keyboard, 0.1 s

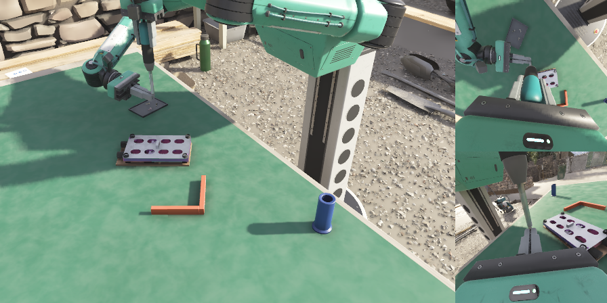R -243 658 1183, 89 17 -41, -42 1 -91, 2. L -233 476 1177, 1 100 1, 91 -1 -42, 34. Base. Camera 1527, 0 59 80, 100 0 0

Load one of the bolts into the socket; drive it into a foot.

R> x2 L> x10
